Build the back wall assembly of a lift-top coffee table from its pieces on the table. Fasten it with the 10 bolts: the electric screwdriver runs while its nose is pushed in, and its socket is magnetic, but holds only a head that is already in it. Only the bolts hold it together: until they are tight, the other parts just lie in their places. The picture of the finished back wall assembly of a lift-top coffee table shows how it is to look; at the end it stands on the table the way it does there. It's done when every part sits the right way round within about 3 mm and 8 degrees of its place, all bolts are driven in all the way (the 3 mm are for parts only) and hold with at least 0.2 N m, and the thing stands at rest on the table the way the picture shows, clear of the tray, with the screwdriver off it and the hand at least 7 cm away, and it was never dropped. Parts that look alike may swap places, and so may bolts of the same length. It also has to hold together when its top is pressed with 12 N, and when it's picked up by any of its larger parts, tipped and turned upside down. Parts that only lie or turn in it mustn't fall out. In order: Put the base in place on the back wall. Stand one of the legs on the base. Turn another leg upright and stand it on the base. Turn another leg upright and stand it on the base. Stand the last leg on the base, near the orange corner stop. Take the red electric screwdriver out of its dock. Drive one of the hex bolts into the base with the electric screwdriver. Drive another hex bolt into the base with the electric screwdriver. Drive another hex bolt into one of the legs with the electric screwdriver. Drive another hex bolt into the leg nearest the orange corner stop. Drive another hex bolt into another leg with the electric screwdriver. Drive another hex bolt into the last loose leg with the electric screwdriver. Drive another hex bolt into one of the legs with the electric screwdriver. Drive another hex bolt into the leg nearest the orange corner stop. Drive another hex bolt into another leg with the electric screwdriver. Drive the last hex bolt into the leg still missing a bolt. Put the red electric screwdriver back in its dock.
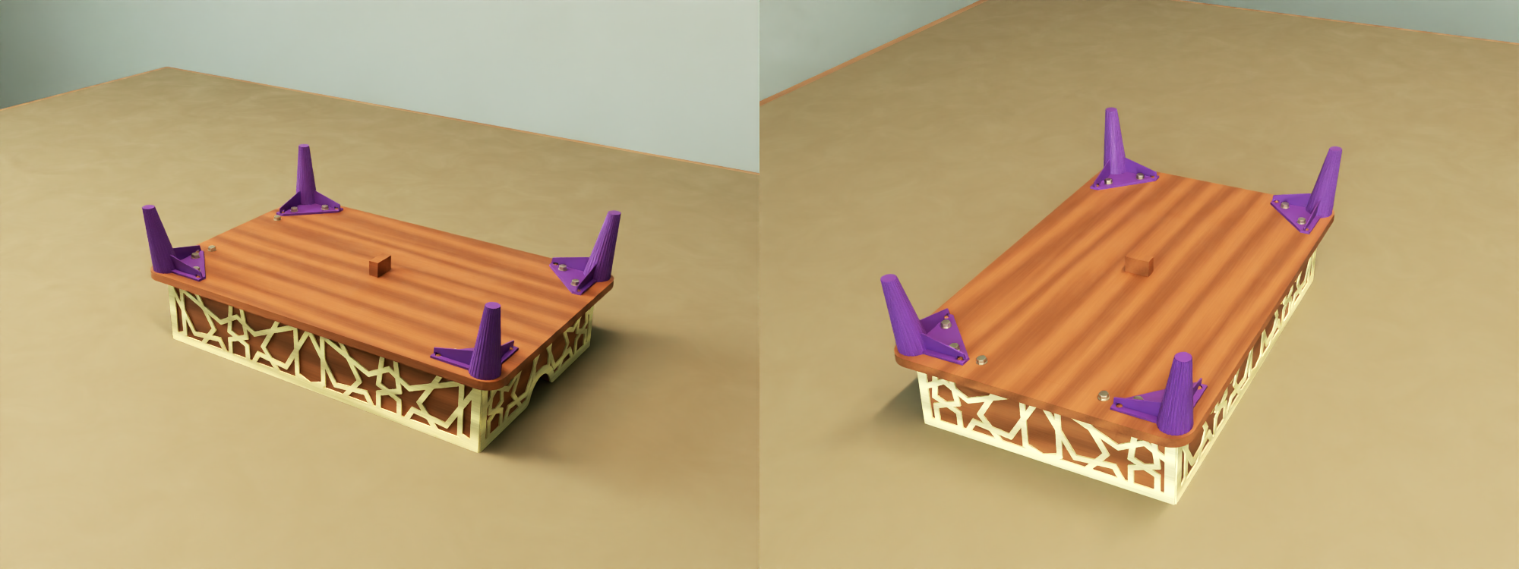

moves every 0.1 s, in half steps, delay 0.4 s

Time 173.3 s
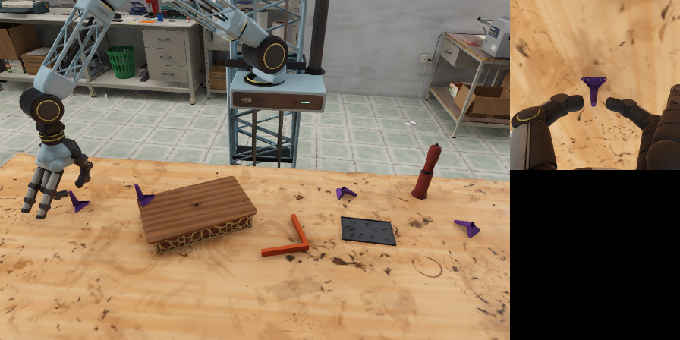C534 R362659461500600500458500409033t500471658i530625657m500527660r470624657e422514524

R500520500t500502499i500493506r500493506
R500514500t500503499i500492506m500497499r500492506
Rt500501501i500505495m500503502r500506495
R500502500m500504502
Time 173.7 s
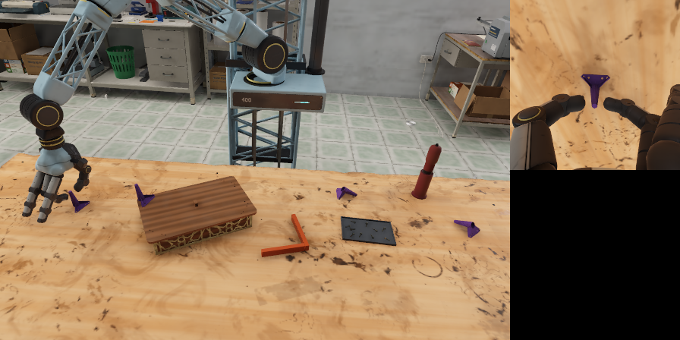C534 R360664463500600500460500409028t500472658i530624657m500524659r470624658e420517524

Rm500502502
Rt500503500m500496500
Rt500506500m500495500
Rm500495500
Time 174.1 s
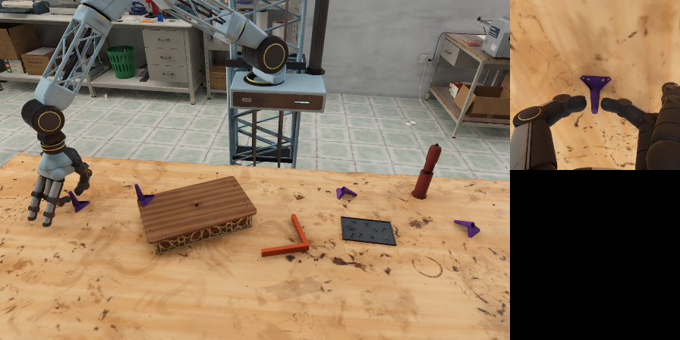C534 R360667463500600500460500409022t500475657i530617664m500520658r470616664e419519523

Rm500495500
Rt500503500m500495500
Rt500503500m500495500
Rt500504500m500495500
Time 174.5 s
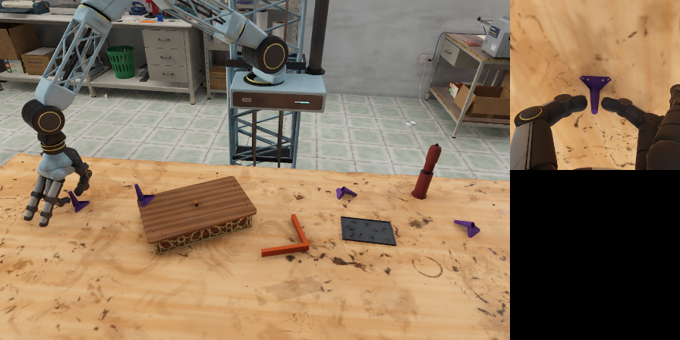C534 R360667463500600500460500409020t500477658i530624657m500519660r470625657e419519523

Rt500500499i500500501m500498499
Rt500501498i500497503m500496497r500497503
Ri500493506r500493506
Rt500504498i500493506m500494497r500491508
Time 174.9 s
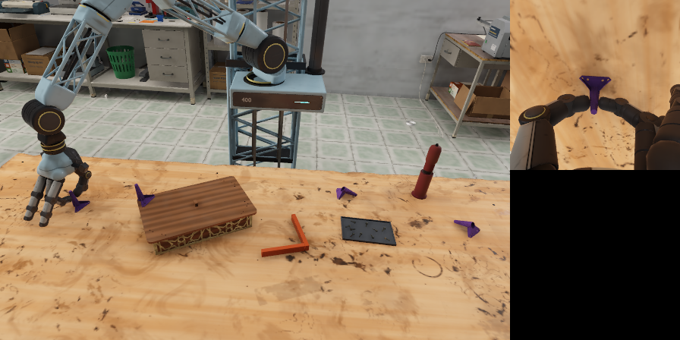C534 R360667463500600500460500409011t500480658i530624657m500515660r470625657e419519523

Ri500492506m500495498r500492506
Ri500492506r500493505
Rt500503499i500492506r500495503
Ri500492505
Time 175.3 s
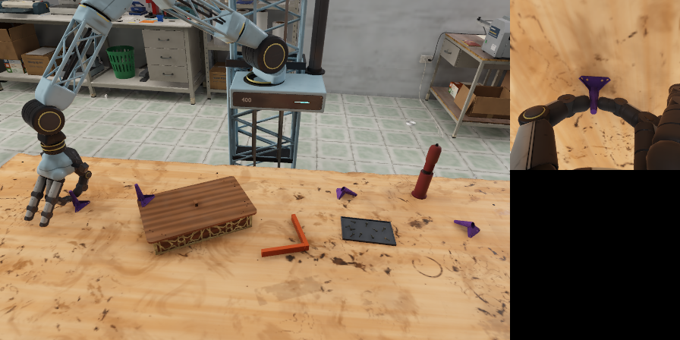C534 R360667463500600500460500409010t500481657i530622659m500513660r470622659e419519523

Ri500492505r500503498
Ri500493504
Ri500493504
hold
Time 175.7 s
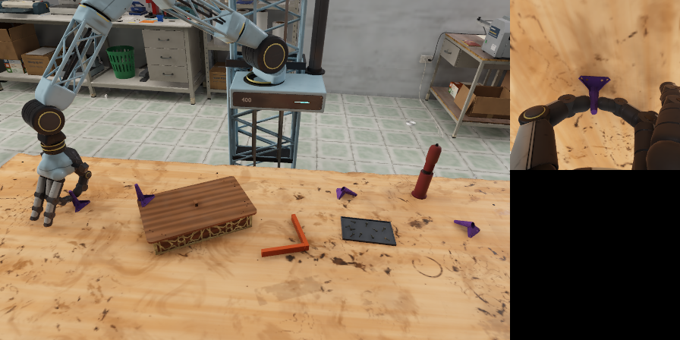C534 R360667463500600500460500409009t500481657i530612667m500513660r470608670e419519523

Ri500496502
hold
hold
hold
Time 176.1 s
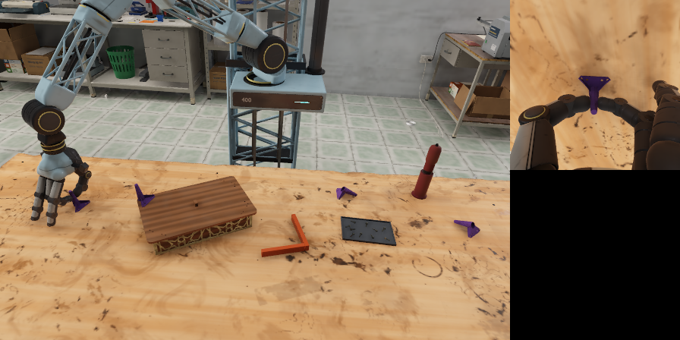C534 R360667463500600500460500409009t500481657i530604672m500513660r470608670e419519523

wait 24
R500498500
R500492500
R500488500
R501486502m500494497
R503486501
R502484499
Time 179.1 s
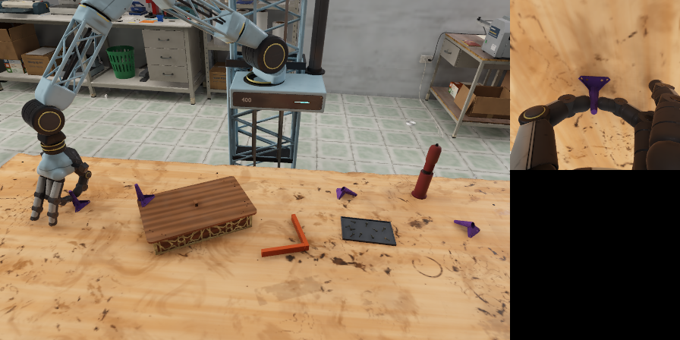C534 R360667463500600500460500409009t500481657i530600674m500513660r470609670e419519523

R507476492500496500500
R514464484500488500500e509482509
R526454473500480500500
R537452463500472500500
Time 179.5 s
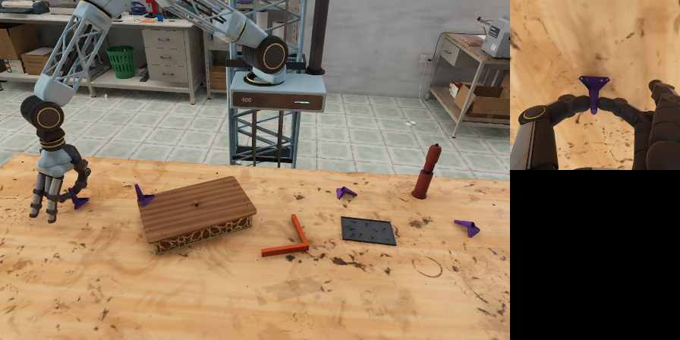C534 R360664463500600500460500409009t500481657i530600674m500513660r470609670e420517524

R546460454502466499500
R550466449502464499500
R548470450500464500500
R553472450500462500500
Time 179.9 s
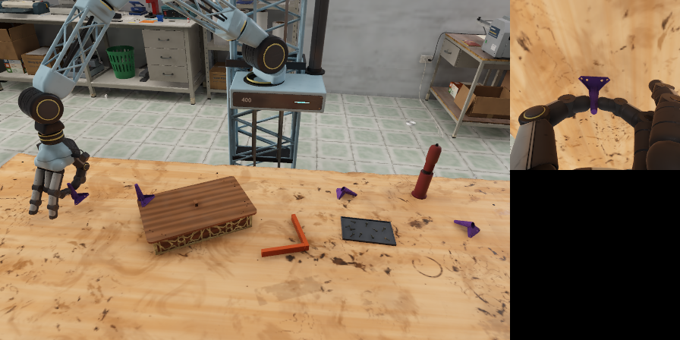C534 R363657459499600500469500405009t500481657i530600674m500513660r470609670e422514525

R554476449500462500500
R558478447500462500500
R558480451500464500500
R559482453500464500500
